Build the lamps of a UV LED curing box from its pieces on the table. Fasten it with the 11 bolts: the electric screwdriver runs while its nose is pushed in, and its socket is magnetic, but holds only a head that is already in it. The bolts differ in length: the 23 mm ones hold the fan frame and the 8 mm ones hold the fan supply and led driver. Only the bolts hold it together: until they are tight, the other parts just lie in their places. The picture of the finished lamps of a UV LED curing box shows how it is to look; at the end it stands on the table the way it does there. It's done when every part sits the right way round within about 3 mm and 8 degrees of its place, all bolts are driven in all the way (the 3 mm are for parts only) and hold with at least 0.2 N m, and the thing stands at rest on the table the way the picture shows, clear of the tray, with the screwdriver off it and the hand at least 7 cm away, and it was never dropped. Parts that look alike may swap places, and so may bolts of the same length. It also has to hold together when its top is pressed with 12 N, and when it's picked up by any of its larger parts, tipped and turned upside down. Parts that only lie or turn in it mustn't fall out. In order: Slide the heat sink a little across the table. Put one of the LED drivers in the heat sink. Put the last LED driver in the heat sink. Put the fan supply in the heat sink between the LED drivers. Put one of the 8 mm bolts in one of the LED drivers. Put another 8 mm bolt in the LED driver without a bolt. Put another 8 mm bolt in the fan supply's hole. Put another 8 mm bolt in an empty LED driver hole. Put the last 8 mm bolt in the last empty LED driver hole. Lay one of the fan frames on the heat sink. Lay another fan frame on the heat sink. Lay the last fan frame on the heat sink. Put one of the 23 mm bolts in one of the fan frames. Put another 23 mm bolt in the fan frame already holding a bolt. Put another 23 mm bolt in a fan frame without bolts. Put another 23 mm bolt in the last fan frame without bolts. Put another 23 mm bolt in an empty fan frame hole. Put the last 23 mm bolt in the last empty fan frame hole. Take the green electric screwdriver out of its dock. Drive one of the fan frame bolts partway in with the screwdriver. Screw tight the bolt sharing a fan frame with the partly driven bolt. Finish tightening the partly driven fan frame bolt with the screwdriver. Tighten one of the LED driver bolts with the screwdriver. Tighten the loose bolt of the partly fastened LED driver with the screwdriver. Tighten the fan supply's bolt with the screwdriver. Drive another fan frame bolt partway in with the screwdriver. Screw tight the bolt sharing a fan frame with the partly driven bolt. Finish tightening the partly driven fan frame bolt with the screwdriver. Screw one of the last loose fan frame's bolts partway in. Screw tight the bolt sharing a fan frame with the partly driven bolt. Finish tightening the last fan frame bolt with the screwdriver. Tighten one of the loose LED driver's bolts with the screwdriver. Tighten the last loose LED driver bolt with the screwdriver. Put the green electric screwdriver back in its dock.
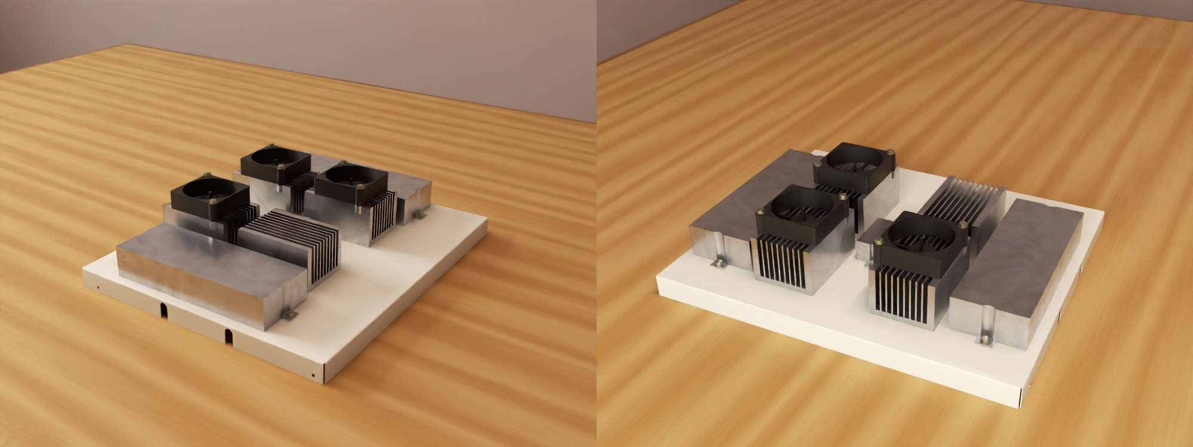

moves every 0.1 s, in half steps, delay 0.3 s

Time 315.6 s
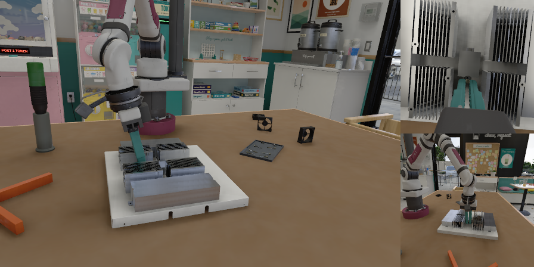C517 R472568391521597508534501406006

R502504499
hold
R500502500
R500502500
hold
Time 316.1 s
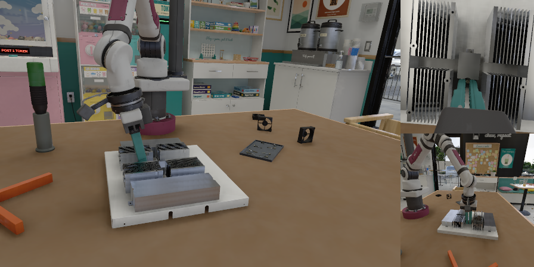C517 R472569391521597508534501406006

R499502498
R500504500
hold
R500504500
hold
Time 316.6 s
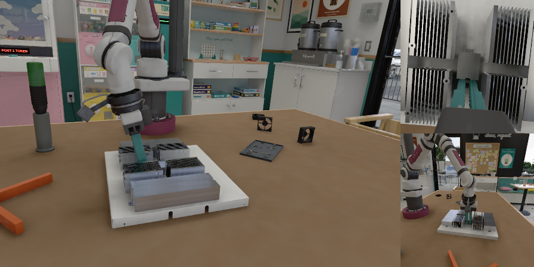C517 R472569391521597508534501406006

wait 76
R500500500500500500514
R500500500500500500506
hold
hold
R498494499
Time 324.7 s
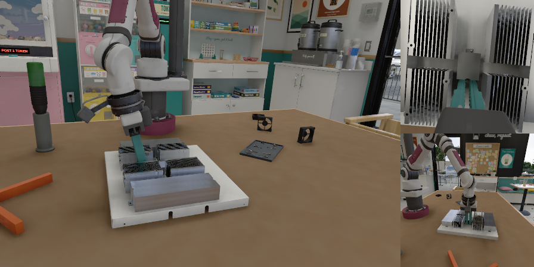C517 R472570391521597508534501406006

R491478498
R492464500502500501500
R504454507507504502500
R526450518511508503500
R551448531518510505500
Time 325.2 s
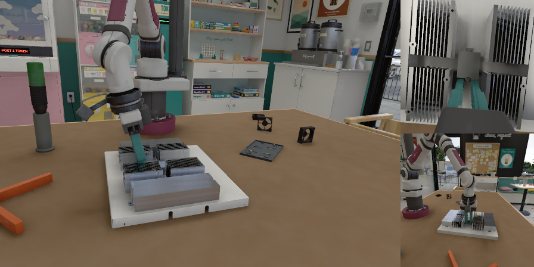C517 R471568391521597508534501406012

R568450543524514510500
R579454550527516513500
R582462555527516515500
R584470561526516518500
R585476565525516522500
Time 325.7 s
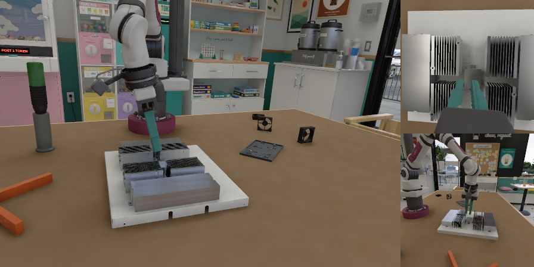C517 R480555397517597518526513404012

R584482569524516524500
R583486572520516527500
R583490572519516530500
R582496570515516531500
R578502569511514532500
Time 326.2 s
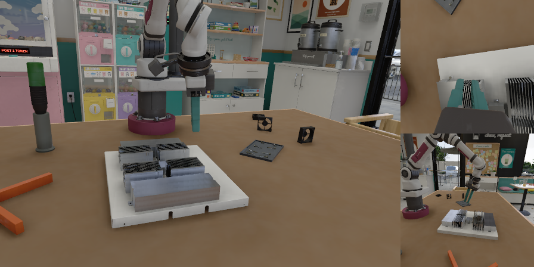C517 R501547412504593536508536407012

R576506570510514535500
R576506570506514536500
R576510570502512537500
R574514570500510537500
R572522571496510537500
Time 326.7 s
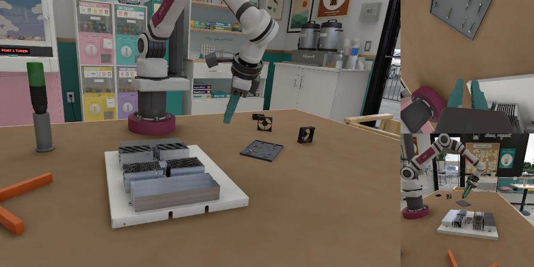C517 R521546430482587547483544412012

R569532574493510535500
R563540576491508534500
R558544573490506532500
R549546563489506526500
R540550553490504522500
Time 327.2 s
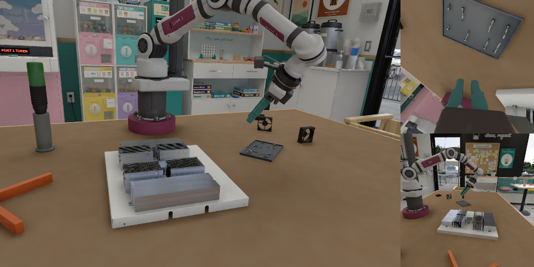C517 R542551450457577547460531414012

R529552537492504515500
R519550524496502509500
R512542511499502504500
R507532504
R504520501
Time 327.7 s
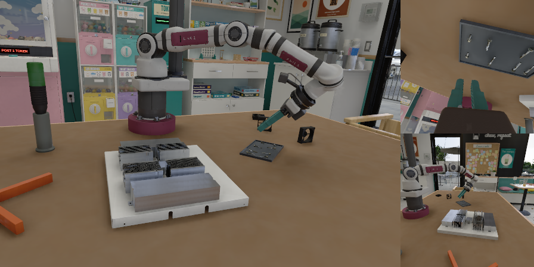C517 R552561463443570542453515413012

R502510499499500498500
hold
hold
hold
hold
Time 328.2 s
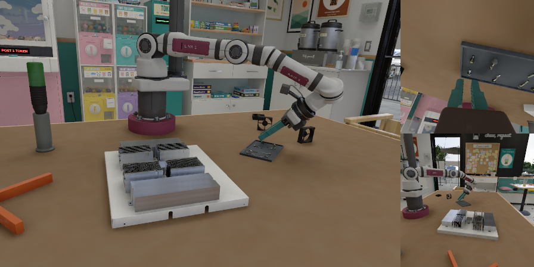C517 R553568465442570542452513413012

hold
hold
hold
hold
hold
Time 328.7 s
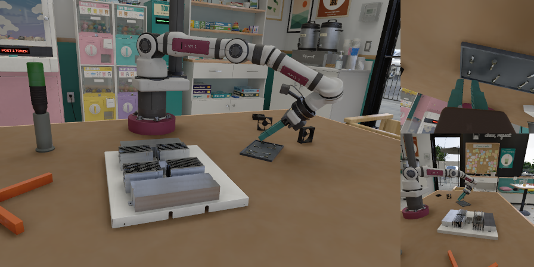C517 R553568465442570542452513413012

hold
hold
hold
hold
hold
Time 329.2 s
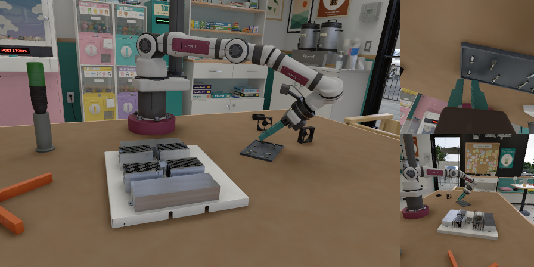C517 R553568465442570542452513413012

hold
hold
hold
hold
hold
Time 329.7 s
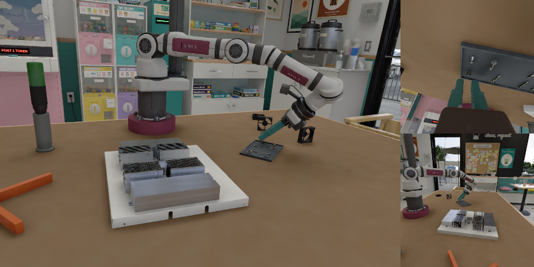C517 R553568465442570542452513413012

hold
hold
hold
hold
hold
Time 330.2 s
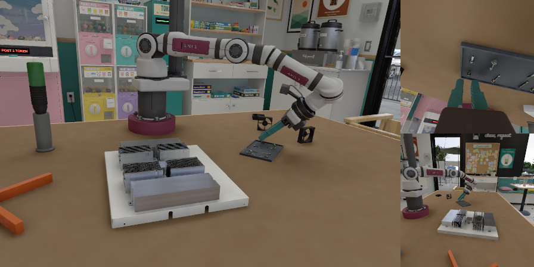C517 R553568465442570542452513413012

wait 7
R500500500498502501500
R498502499498506501500
R498504499500508500500
R499506498500504500500
R500506500
R500508500
R500508500
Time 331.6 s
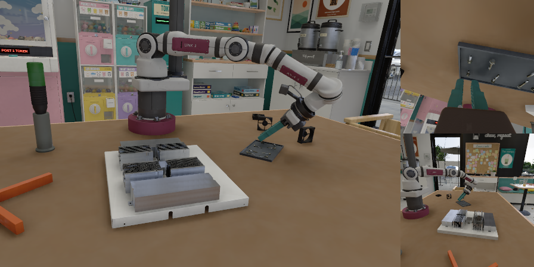C517 R553569465444570544449513415012

R500508500
hold
R500504500
hold
R500502500
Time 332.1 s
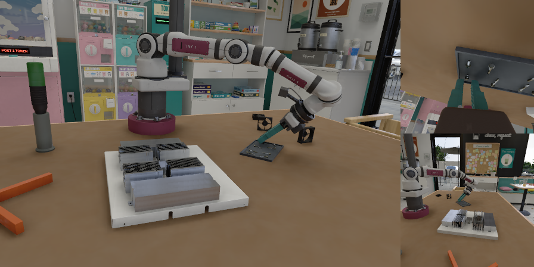C517 R553571465443570544449512415012

R502502499500500500488
hold
hold
hold
hold
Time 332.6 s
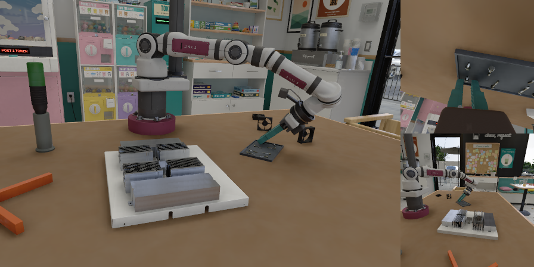C517 R553571465444570544449512415012

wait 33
R498494501
R498482501500502500500
R499476498499510498500
R499480498498522499500
R499486498498534499500
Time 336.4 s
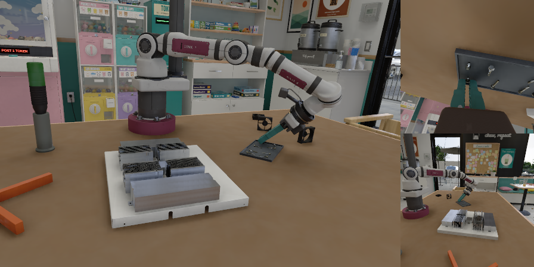C517 R553570465444570544449512415006

R499492496498544499500
R498496494499548498500
R500500494502546499500
R501504496502538501500
R501510496502530501500
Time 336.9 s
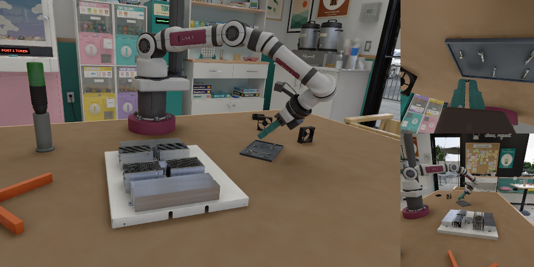C517 R553567464458572556428512432006

R499514498502520501500
R500518500
R502516499
R504510499
hold
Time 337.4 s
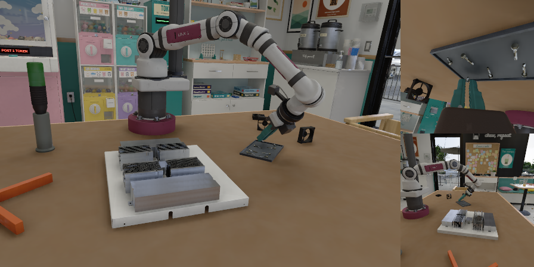C517 R553569464475570567412512454006

R501502502
R500502500
R500502500
R500502500
hold
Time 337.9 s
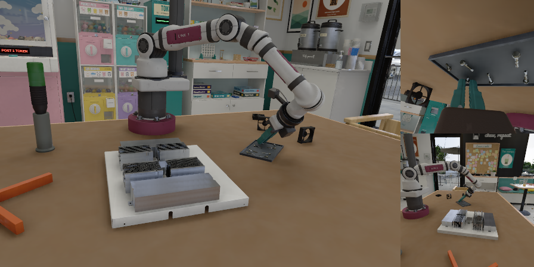C517 R553571464475570567412513454006

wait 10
R500500500500500500514
R500500500500500500506
hold
hold
hold
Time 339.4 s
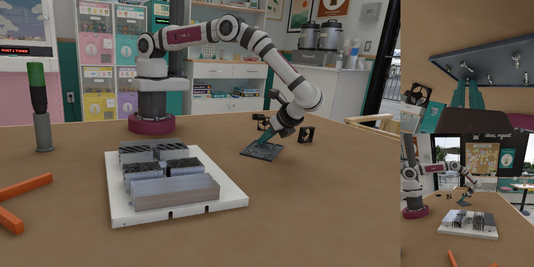C517 R553571464475570567412512454007

hold
hold
hold
R500496500
R498480501499498498500
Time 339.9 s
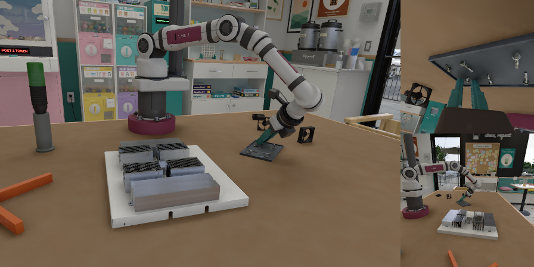C517 R553571464475570567412512454012

R498466501498492492500
R498464501495478483500
R498472501493464475500
R496478501489450468500
R496482501485440463500
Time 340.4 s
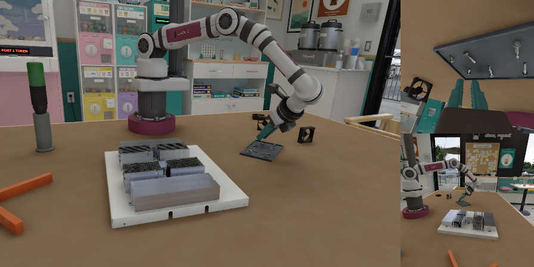C517 R553567464475572565415515450012

R498486499485436463500
R499490496486434465500
R499494496484434467500
R499496498482432468500
R499496498480432473500
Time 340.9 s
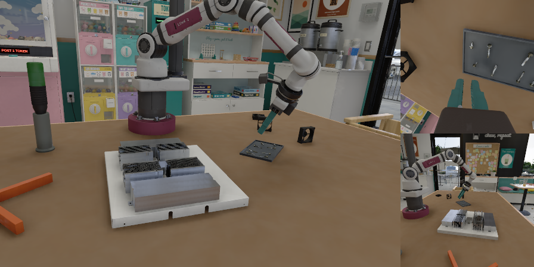C517 R552562463473586543455528415012

R499496498478432475500
R499496498477432477500
R499498498476432480500
R501498498475432484500
R501500498471434487500
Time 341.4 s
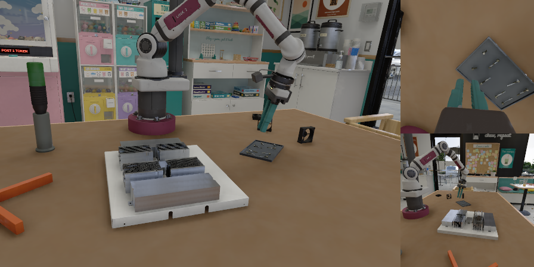C517 R552561462481597512519516403012

R501500498470434488500
R503500495466434491500
R503498495465438493500
R503498497463440496500
R504500499462444498500
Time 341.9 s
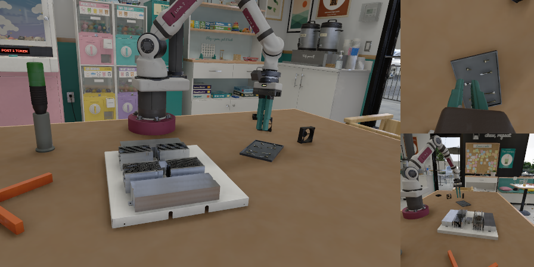C517 R553561461497598480572488432012

R504502499461446501500
R504502499459448503500
R503502497455450504500
R503502497452450506500
R506502498450452506500
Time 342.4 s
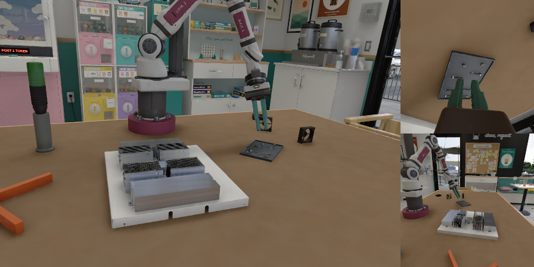C517 R554561461516586452595473483012

R507504502448456507500
R507506502448462507500
R504508501452468507500
R502510499460476505500
R502518499470484504500
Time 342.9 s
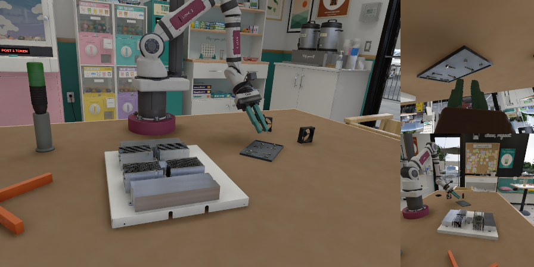C517 R556562461538558428592485537012

R502524501478488504500
R500522500488494501500
R500516500
R500510500500500500500
R500504500
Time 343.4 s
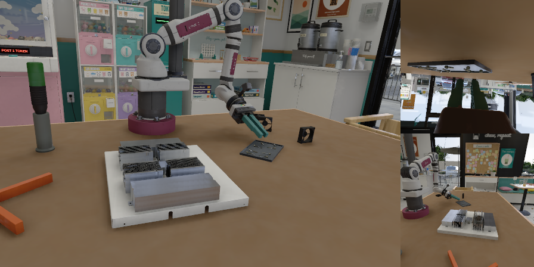C517 R556566462547541422586500551012

hold
hold
hold
hold
hold
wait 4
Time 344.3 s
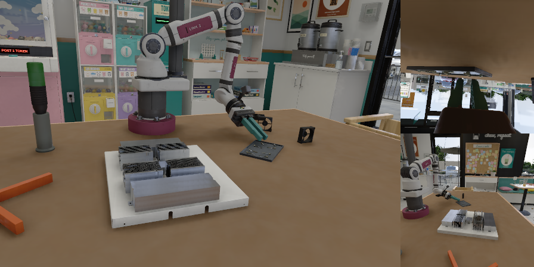C517 R556568462547541422586500552012

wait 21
R500500500500502500500
R499502498500506500500
R499506498498508501500
R500508500
R501508502500502500500
R498508501
R498508501
R500508500
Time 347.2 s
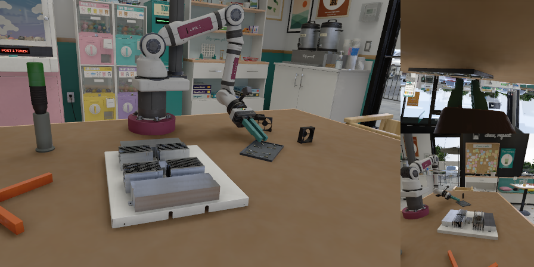C517 R556569462544540420588500548012

R500506500
R500504500
hold
R502502499
R500502500500500500488
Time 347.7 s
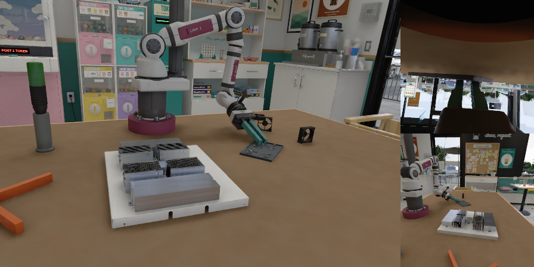C517 R556571462544540420588500548012

R500502500
hold
hold
hold
hold
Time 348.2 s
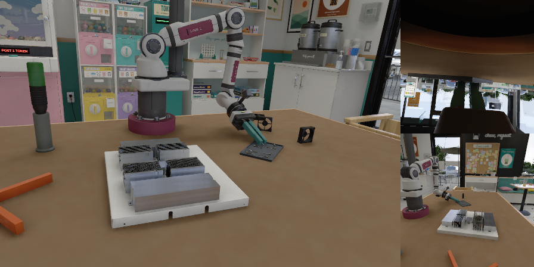C517 R556571462544540419588500548006

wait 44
R498492499
R497478497
R488464489505506503500
R475454478510512507500
R460454463515518510500
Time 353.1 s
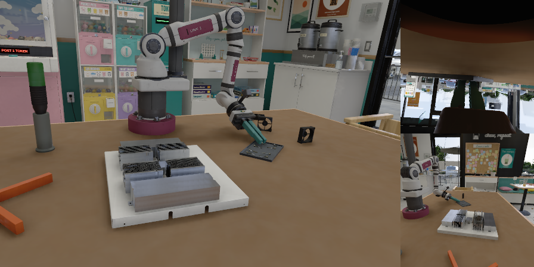C517 R556570462544540420588500548006

R444456449522526512500
R432460443527532515500
R425464442529532515500
R423470443529534515500
R421474443530536512500
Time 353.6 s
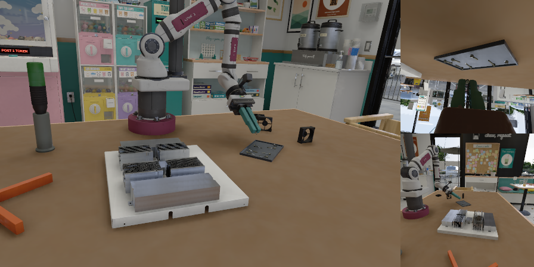C517 R545558451526557422595502532006

R420480446530536510500
R419486450531536508500
R418488453531538506500
R419488457532538503500
R416486460532538501500
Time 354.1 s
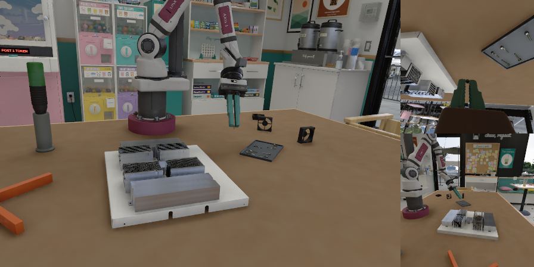C517 R526552438501577436600505507006

R414488462531540499500
R410490463530540498500
R409492464530540496500
R409494466527542492500
R410498468526542490500
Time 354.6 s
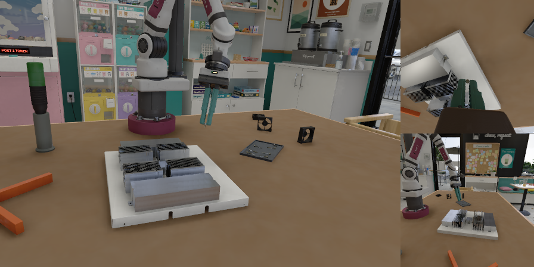C517 R505549427484592464597507476006

R411502471523542487500
R413506473523544485500
R414510475520544484500
R412514477517544480500
R412518482513544480500
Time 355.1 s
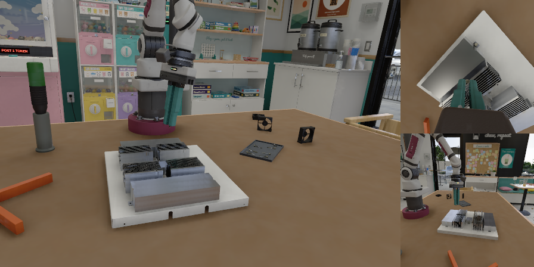C517 R479549418488599495580507441006

R415524485510544478500
R422528489507542479500
R431530493503538480500
R445534495500532485500
R460540497499526488500
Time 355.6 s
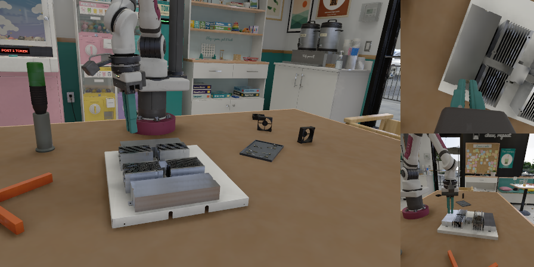C517 R458554413508599508556502417006

R482540501499518490500
R499538504498512494500
R508530506499506498500
R512520505
R509510504
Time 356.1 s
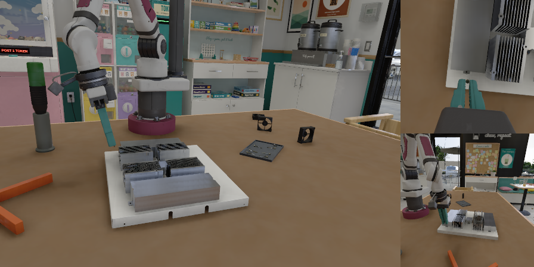C517 R448563413522597504535496406006

R507504502
hold
R500500500
hold
hold
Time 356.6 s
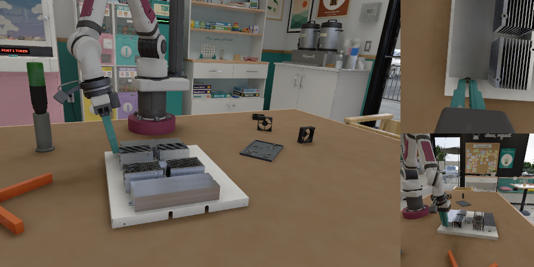C517 R450567414522597504534496406006

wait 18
R502502501
R504506501
hold
R502504499
R500504500
R500504500
